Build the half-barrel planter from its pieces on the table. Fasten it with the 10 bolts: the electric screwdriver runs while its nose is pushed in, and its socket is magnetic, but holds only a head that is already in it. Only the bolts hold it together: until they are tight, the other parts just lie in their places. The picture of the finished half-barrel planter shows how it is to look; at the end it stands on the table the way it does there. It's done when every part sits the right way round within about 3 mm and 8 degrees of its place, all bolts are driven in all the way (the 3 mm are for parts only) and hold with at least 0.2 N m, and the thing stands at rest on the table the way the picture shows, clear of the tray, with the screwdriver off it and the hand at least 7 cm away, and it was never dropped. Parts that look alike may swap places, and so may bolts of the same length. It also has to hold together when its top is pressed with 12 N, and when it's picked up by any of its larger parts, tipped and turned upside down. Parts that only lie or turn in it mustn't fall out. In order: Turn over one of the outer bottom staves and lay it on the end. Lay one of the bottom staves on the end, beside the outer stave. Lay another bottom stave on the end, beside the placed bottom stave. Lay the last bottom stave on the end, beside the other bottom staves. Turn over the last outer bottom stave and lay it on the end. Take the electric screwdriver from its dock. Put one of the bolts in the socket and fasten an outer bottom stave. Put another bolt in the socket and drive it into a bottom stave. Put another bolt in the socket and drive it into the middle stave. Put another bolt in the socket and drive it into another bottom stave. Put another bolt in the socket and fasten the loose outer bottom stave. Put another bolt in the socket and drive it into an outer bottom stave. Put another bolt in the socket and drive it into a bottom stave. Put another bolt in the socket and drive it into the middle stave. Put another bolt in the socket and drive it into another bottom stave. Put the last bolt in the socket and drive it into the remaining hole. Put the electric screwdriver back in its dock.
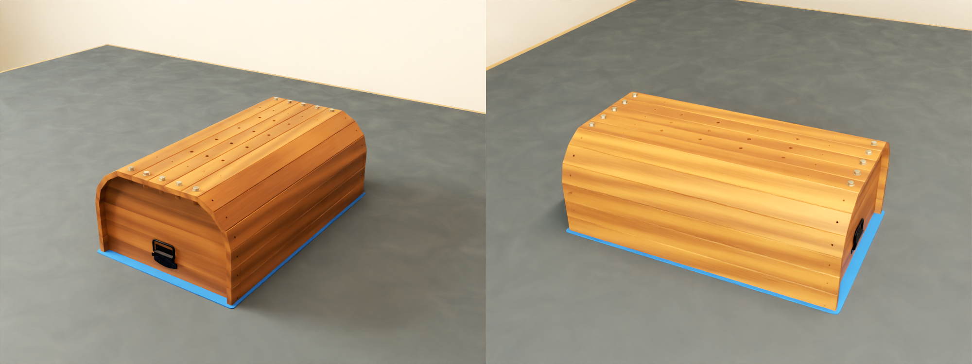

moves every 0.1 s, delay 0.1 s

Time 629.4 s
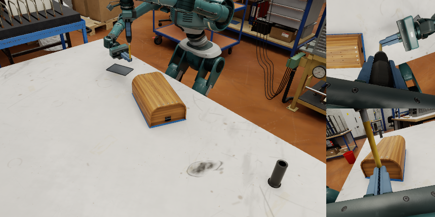C536 R456665588566517426425500434002e436648701 L456628588500600500490500599031e523577555

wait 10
R500500500500500500515
R500500500500500500510
hold
L500499500
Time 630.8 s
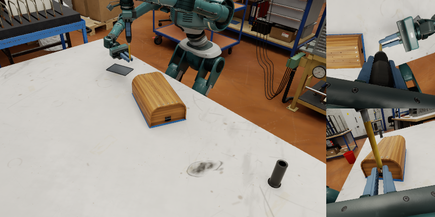C536 R456665588566517426425500433012e436648701 L456628588499600499490501599031e523577555

hold
hold
R499501501
R496501505
R493500509 L501499500
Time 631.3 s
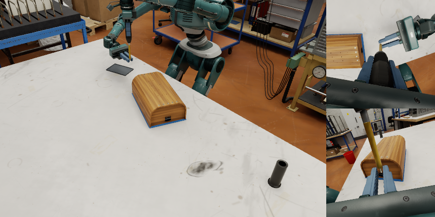C536 R456665588566517426425500433012e436648701 L456628588500600500490500599031e523577555

R490498513500499502500 L506499498e505495497
R488495517501499504500 L512499494
R487491522502498509500e493478518 L521498490
R487488526503497515500 L528499486
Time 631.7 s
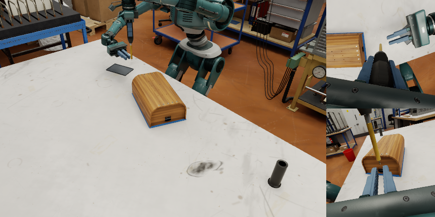C536 R451664594565520427426498433012e436645705 L459628587499600500490500599031e526576553

R488486527505495522500 L537499481500500499500
R490484527507493527500 L545500477
R492482527508490531500 L547502475
R492480527509488534500 L546505475
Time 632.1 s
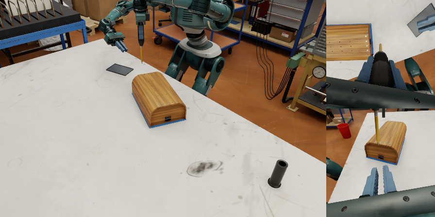C536 R447658605560547435436480426012e432632713 L475628578500600500490500599031e538575543

R492478528510485534500 L539508480
R492477530512483533500 L530510485
R493477531514482531500 L519511491
R494477530515480530500 L510511496
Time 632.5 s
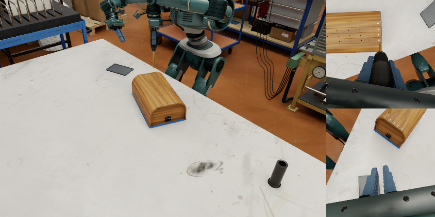C536 R444649618540580456467468411012e429620715 L490632570500600500490500599031e555578534

R494476529516479527500 L504508499
R493477528516480524500 L501505500
R493479524515482520500
R494482521514484516500e495482484
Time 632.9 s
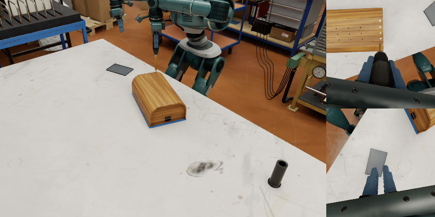C536 R441640628517597481500480402012e425612709 L492635570500600500490500599031e557580532

R496486516511487511500
R498491510508491507500e498485494
R500496505505496504500
R500498502
